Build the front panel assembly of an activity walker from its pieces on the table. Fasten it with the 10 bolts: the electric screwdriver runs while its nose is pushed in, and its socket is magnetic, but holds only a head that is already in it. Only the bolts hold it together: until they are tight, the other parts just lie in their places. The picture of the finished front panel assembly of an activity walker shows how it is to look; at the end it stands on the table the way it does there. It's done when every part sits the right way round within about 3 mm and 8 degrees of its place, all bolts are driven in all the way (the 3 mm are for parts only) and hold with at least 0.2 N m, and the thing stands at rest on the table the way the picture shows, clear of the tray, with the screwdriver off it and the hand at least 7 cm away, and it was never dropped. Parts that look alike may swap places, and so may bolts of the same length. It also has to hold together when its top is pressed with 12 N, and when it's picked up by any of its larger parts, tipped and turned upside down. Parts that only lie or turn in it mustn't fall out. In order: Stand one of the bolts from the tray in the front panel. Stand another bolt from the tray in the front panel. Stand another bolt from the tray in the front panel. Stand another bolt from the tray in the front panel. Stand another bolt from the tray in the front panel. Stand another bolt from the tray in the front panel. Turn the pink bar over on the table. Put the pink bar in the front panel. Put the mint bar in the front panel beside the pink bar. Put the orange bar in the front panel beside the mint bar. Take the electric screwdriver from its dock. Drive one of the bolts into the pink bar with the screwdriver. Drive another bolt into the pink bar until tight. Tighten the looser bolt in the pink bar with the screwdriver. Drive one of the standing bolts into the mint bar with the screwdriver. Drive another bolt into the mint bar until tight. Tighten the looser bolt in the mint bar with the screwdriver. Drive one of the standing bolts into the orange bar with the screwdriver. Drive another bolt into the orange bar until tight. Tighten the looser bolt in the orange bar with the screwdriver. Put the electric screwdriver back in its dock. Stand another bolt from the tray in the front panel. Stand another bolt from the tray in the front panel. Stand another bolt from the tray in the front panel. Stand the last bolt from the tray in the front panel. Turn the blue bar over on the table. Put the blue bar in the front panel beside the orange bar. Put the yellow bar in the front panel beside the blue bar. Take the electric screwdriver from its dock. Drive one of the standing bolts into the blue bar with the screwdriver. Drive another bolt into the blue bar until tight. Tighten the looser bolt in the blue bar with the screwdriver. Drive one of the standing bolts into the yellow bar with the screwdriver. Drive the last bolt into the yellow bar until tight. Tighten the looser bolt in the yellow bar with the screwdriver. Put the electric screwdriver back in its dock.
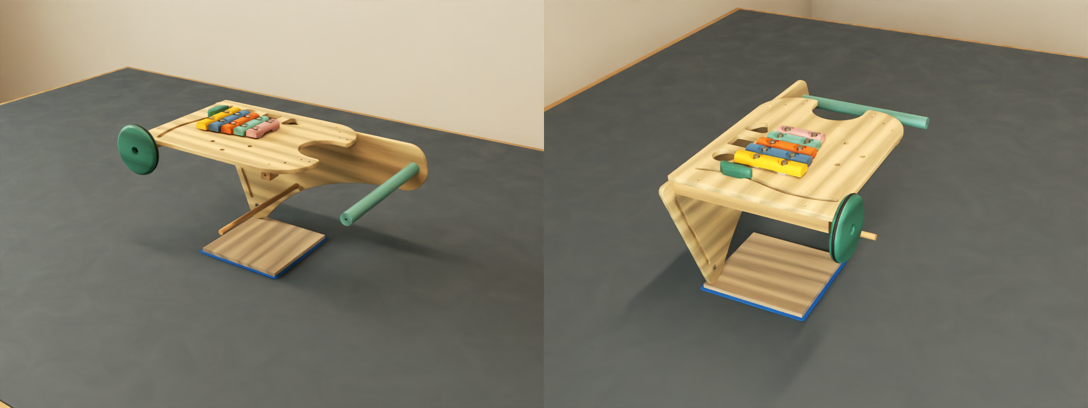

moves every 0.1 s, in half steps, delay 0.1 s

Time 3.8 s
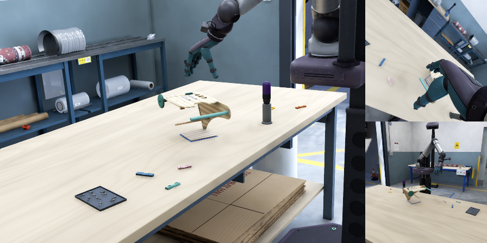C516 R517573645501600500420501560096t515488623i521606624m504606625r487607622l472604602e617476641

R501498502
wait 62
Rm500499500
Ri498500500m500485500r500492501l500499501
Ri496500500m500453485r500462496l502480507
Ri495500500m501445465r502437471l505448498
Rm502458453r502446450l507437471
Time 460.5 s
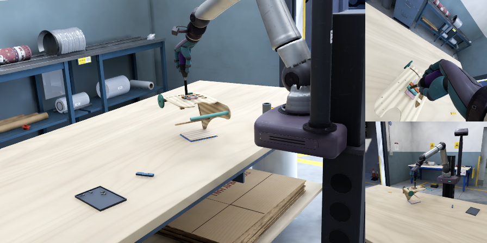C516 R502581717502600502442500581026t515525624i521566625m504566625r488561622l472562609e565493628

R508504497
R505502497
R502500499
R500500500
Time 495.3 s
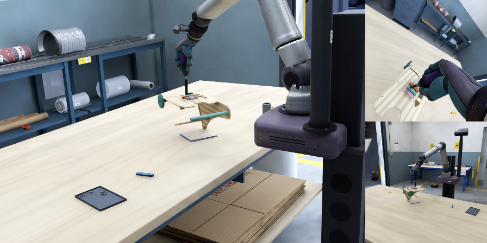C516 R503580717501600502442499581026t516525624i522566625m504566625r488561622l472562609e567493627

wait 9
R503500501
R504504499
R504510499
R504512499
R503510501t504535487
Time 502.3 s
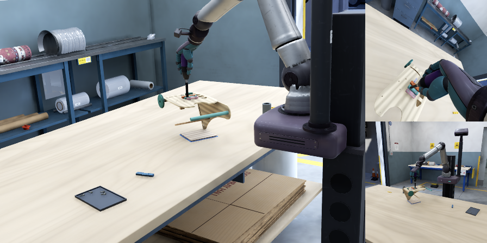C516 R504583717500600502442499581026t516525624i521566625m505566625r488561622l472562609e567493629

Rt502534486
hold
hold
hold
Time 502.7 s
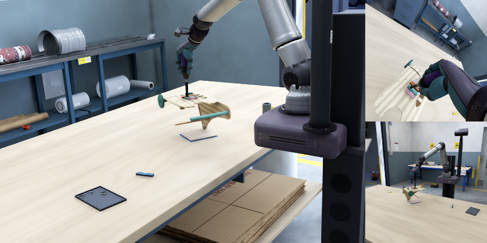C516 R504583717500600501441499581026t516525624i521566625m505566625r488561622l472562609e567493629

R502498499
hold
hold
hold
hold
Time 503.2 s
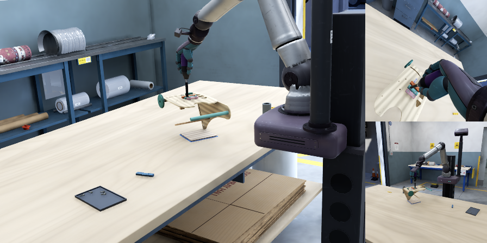C516 R503583717500600501441499581026t515525624i521566625m505566625r488561622l472562609e567493629

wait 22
Ri499480493
hold
hold
hold
R501484504
R498470511
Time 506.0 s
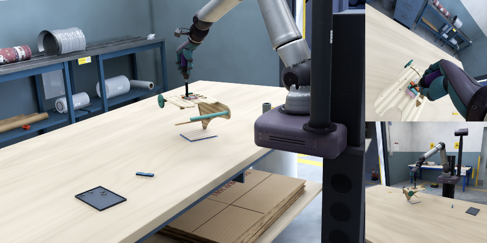C516 R503583717500600501441499581026t515525624i521566625m505566625r488561622l472562609e567493629

R490470533
R484480556501500497500
R479494569
R477498570501500497500
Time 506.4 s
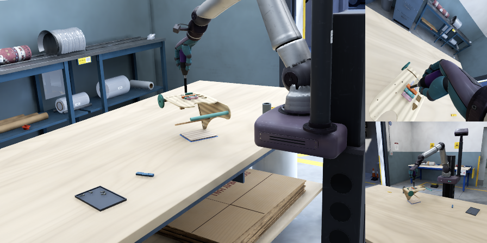C516 R502579722500600501441499581026t515525624i521566625m505566625r488561622l472562609e565495632

R481500558
R485498546502500499500
R489496531
R493496519
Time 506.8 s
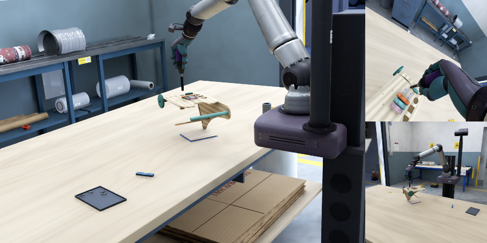C516 R498580733502600501441500581026t515525624i521566625m505566625r488561622l472562609e561500640

hold
hold
hold
hold
hold
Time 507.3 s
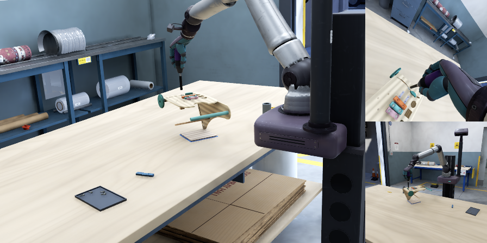C516 R497579736502600502441500581026t515525624i521566625m505566625r488561622l472562609e560502642

R502496499
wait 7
R501498497
R498502497
R497506495
R498510497
R501510497
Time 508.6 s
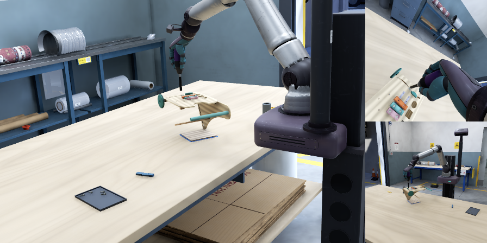C516 R496581735502600502441500581026t515525624i521566625m505566625r488561622l472562609e559502642

R502510499
R502510499m500489496
R502510499
R502510499
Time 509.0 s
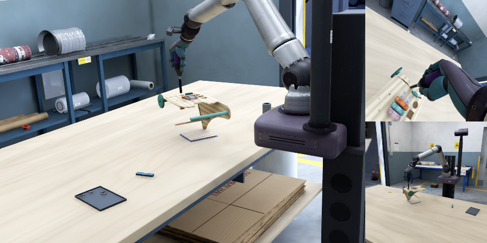C516 R496583735502600502441500581026t515525624i521566625m504566625r488561622l472562609e559503642

R502510499
R502510499
R502510499
R502510499
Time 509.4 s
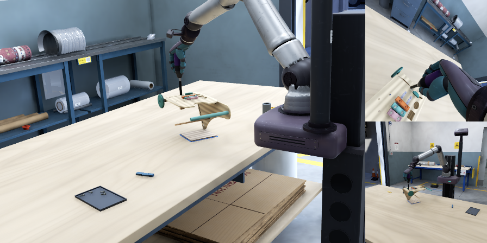C516 R496585736502600502441499581026t515525624i521566625m504566625r488561622l472562609e558503643

R502512499
R502514499
hold
hold
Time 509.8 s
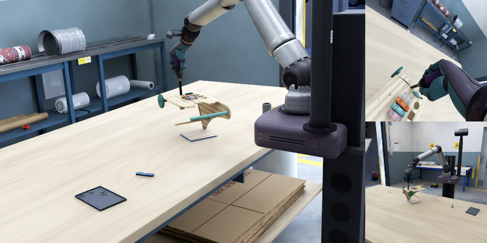C516 R496586736502600502441499581026t515525624i521566625m504566625r488561622l472562609e558503643

hold
hold
R501508497
R501504497
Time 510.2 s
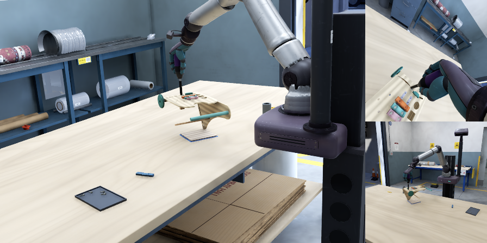C516 R496586736502600502441499581026t514525624i521566625m504566625r488561622l472562609e558504643

R502502496
R502500496
hold
hold
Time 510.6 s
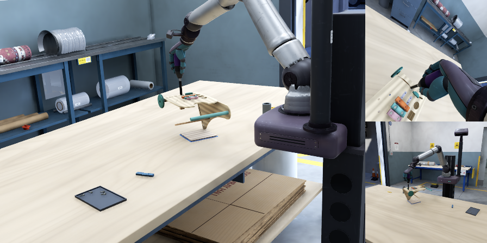C516 R496585736502600502441499581026t514525624i521566625m504566625r488561622l472562609e558503643

hold
Rt504535487
hold
hold
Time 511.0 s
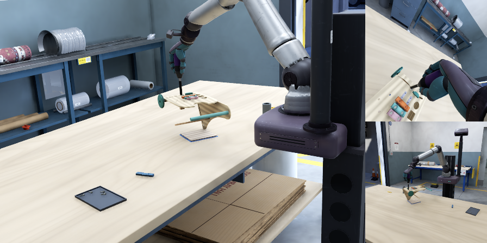C516 R496585736502600502441499581026t514525624i521566625m504566625r488561622l472562609e558503643

hold
Rt505535486
R502504499
R502502499
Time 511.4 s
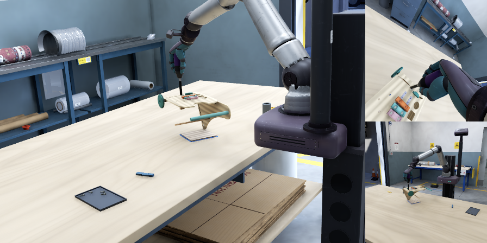C516 R496585736502600502441499581026t514525624i521566625m504566625r488561622l472562609e558503643

hold
hold
hold
hold
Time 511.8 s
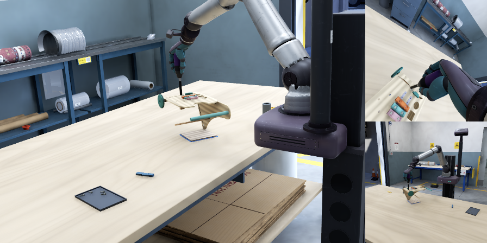C516 R496585736502600502441499581026t515525624i521566625m504566625r488561622l472562609e558503643

hold
hold
hold
hold
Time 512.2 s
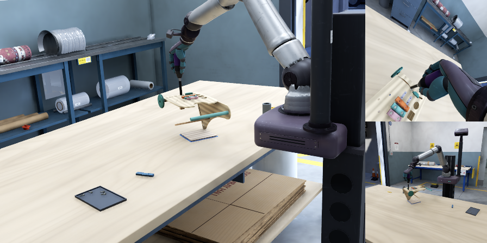C516 R496585736502600502441499581026t515525624i521566625m504566625r488561622l472562609e558503643

hold
hold
hold
hold
R502504496
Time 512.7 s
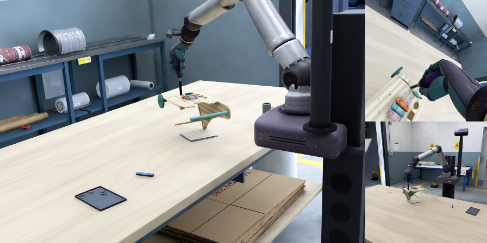C516 R496585736502600502441499581026t515525624i521566625m504566625r488561622l472562609e558503643

R501506494
R500508493
R501510494
R501512494
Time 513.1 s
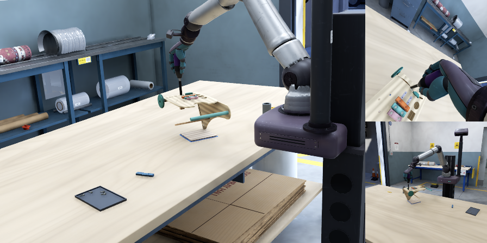C516 R496585735502600503441499581026t515525624i521566625m504566625r488561622l472562609e558503643

R502514496
R502514496
hold
hold
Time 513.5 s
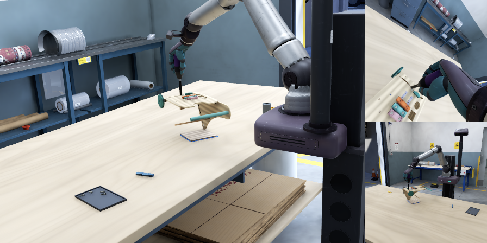C516 R496586735502600503441499581026t515525624i521566625m504566625r488561622l472562609e558503643

hold
hold
R503508498
R505504497
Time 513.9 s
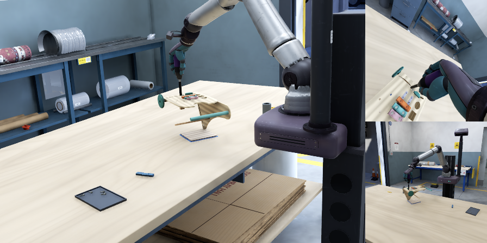C516 R496586735502600502441499581026t515525624i521566625m504566625r488561622l472562609e558503643

R505500497
R503498498
R502498499
hold
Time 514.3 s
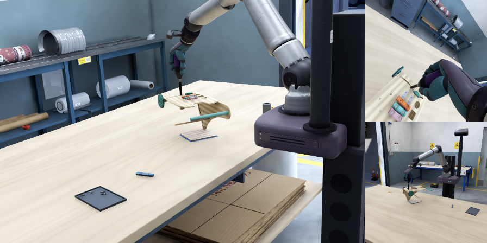C516 R496585735502600502441499581026t515525624i521566625m504566625r488561622l472562609e558503643

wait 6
R502498499
R502484499
R502468496
R506452484
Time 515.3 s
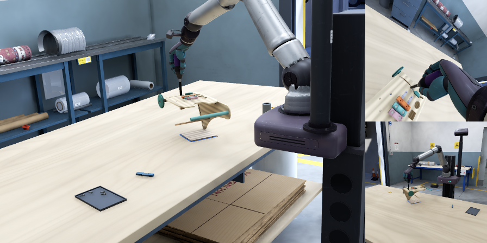C516 R496585735502600502441500581026t515525624i521566625m504566625r488561622l472562609e558503642

R514448467
R520462451498500501500
R523478444
R522490450
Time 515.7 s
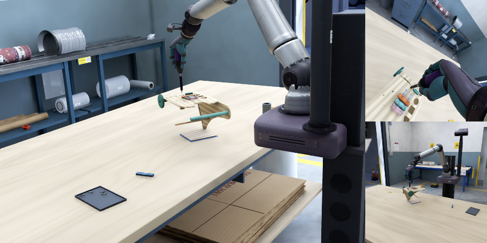C516 R498578729502600502441500581026t515525624i521566625m504566625r488561622l472562609e562498636

R517494457
R512496471
R508496483
hold
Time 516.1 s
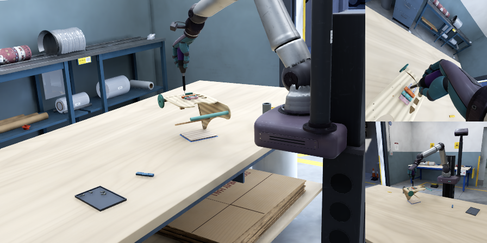C516 R501577722502600501441500581026t516525624i521566625m504566625r488561622l472562609e565495631

R503496498
hold
hold
Rt503535486
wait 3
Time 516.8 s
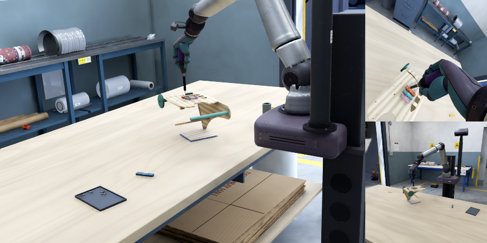C516 R501577722502600501441500581026t515525624i521566625m504566625r488561622l472562609e565495631

hold
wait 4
R502502496
R502508496
R501512494
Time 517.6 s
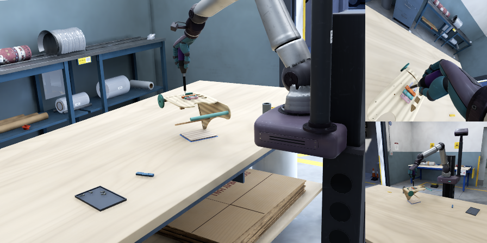C516 R501578722502600501441500581026t515525624i521566625m504566625r488561622l472562609e565495631

R501512497
hold
R502502499
R502500499
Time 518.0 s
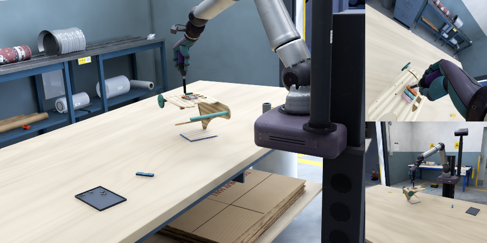C516 R501580722502600501441500581026t515525624i521566625m504566625r488561622l472562609e564495632

hold
hold
R502498496i499481494
R505498497
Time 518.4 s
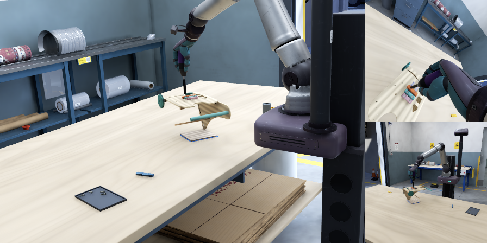C516 R501580722502600501441500581026t515525624i521566625m504566625r488561622l472562609e564495632

hold
R504498499
R501498502
hold
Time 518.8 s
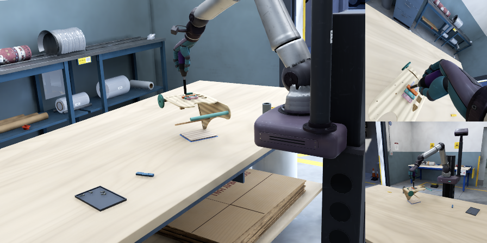C516 R501581721502600501441500581026t515525624i521566625m504566625r488561622l472562609e564495632

R500496500
R501496497
R502496496
R503498498
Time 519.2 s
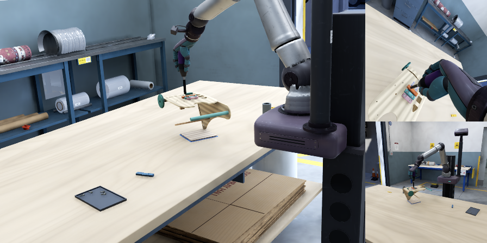C516 R501581721502600501441500581026t515525624i521566625m504566625r488561622l472562609e564495632

R504498499
hold
R502498499
hold
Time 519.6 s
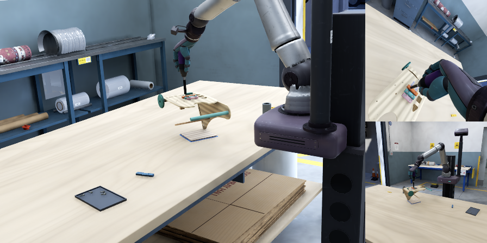C516 R501581721502600501441500581026t515525624i521566625m504566625r488561622l472562609e564495632

hold
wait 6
Rt502535486
hold
hold
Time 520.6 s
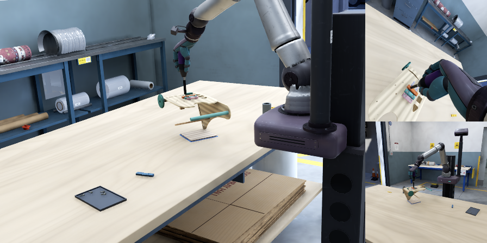C516 R501581721502600501441500581026t515525624i521566625m504566625r488561622l472562609e564495632

hold
R502498499
R504500495
R504502495t504535486
R504502495
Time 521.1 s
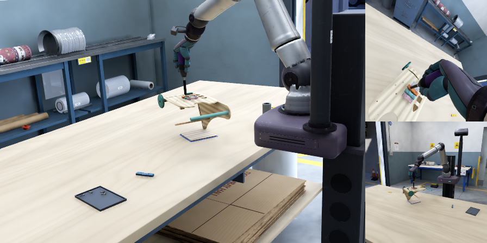C516 R501581721502600501441500581026t515525624i521566625m504566625r488561622l472562609e564495632

R502502499
hold
R502500499
R502498496
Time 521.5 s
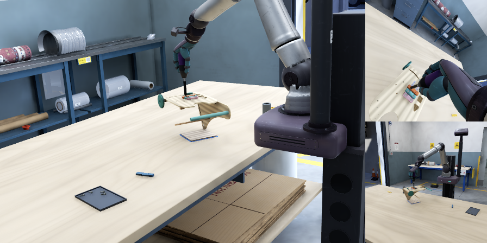C516 R501582721502600501441500581026t515525624i521566625m504566625r488561622l472562609e564495632

R504498495
R505498497
R504498499
R504498502i499480493
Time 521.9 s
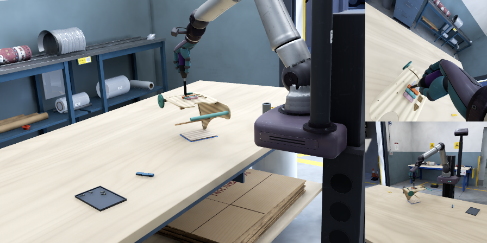C516 R501582721502600501441500581026t515525624i521566625m504566625r488561622l472562609e564495631

R501498502
R500500500
hold
hold
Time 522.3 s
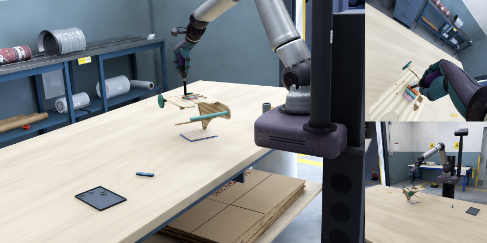C516 R501582721502600501441500581026t515525624i521566625m504566625r488561622l472562609e564495632

R503500498
hold
hold
hold
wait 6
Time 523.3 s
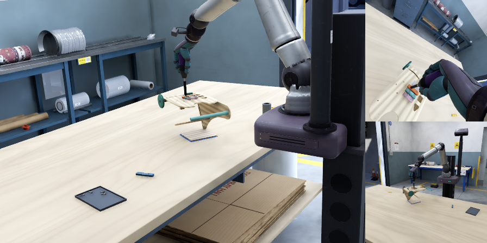C516 R501582721502600501441500581026t515525624i521566625m504566625r488561622l472562609e564495631

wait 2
R503502501
hold
R502506499
R502506499
R503508501
R503508501
hold
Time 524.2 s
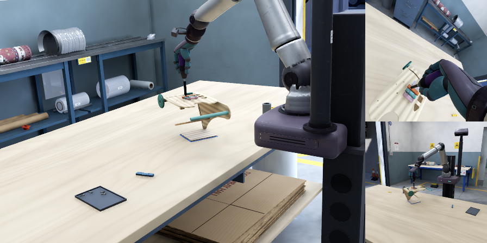C516 R501583721502600501441500581026t515525624i521566625m504566625r488561622l472562609e564495632

R502508499
hold
hold
hold
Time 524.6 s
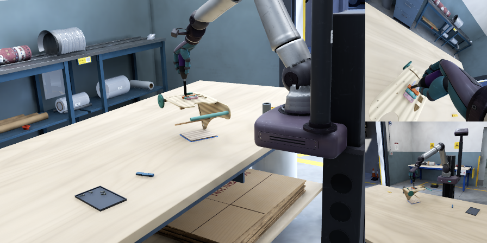C516 R501583721502600501441500581026t515525624i521566625m504566625r488561622l472562609e564495632

hold
hold
hold
R504506499
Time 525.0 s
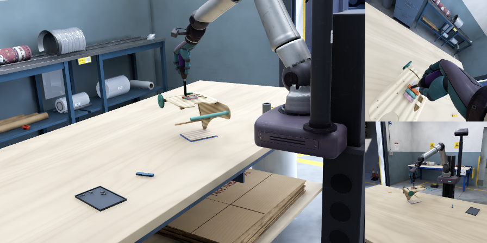C516 R501583721502600501441500581026t515525624i521566625m504566625r488561622l472562609e564495632

hold
hold
R502506499
hold
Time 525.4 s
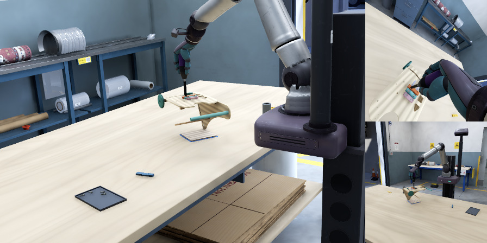C516 R501583721502600501441500581026t515525624i521566625m504566625r488561622l472562609e564495632

hold
hold
R503508501
hold
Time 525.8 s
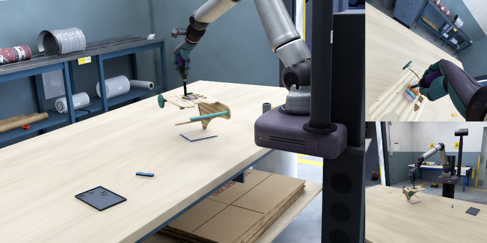C516 R501583721502600501441500581026t515525624i521566625m504566625r488561622l472562609e564495632

hold
hold
hold
hold
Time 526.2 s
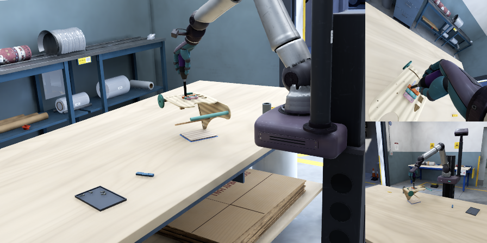C516 R501584721502600501441500581026t515525624i521566625m504566625r488561622l472562609e564495632

hold
hold
hold
hold
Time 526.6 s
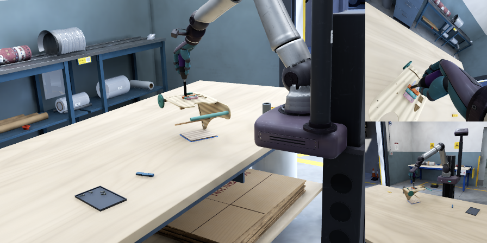C516 R501584721502600501441500581026t515525624i521566625m504566625r488561622l472562609e564496632

hold
hold
hold
hold
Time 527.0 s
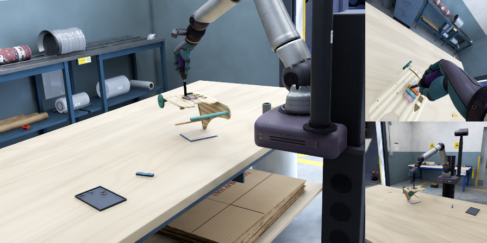C516 R501584721502600501441500581026t515525624i521566625m504566625r488561622l472562609e564496632

hold
hold
hold
R503504498
